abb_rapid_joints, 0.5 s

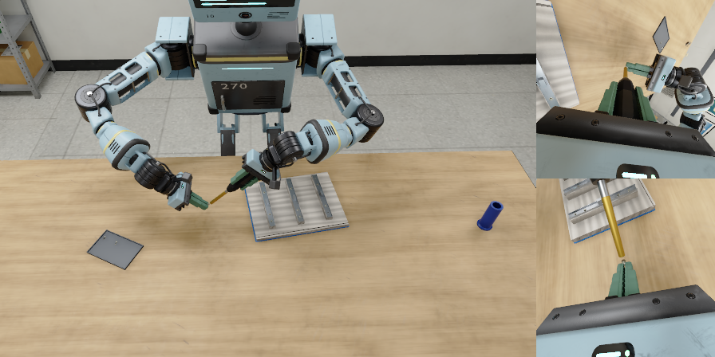R joints 109 50 -101 94 -57 46 -64, 524 -153 834, 0 68 -73, 100 -1 -1, 2. L joints 100 25 -71 92 96 -63 59, 527 -33 938, -2 -70 -71, 0 -71 70, 29. Torso joints 392. Base. Camera 1385 19 1871, -68 3 -73, 4 100 0
T_ROB_R: MoveAbsJ [108.8,49.7,-100.6,94.5,-57.3,46.4,-64.5], vmax, fine, tool0;
T_ROB_R: g_MoveTo 1.6;
T_ROB_L: MoveAbsJ [99.6,25.2,-70.6,92.5,95.9,-62.7,58.9], vmax, fine, tool0;
T_ROB_L: g_MoveTo 29.4;
Set_torso [391.8];
Set_base [0.0,0.0,0.0];

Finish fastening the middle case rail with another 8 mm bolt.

T_ROB_R: MoveAbsJ [109.5,49.4,-100.7,95.4,-57.9,46.1,-62.9], vmax, fine, tool0;
T_ROB_R: g_MoveTo 0.1;
T_ROB_L: MoveAbsJ [99.6,25.3,-70.5,92.6,95.9,-62.7,58.9], vmax, fine, tool0;
T_ROB_L: g_MoveTo 0.2;
Set_base [0.0,0.2,0.0];
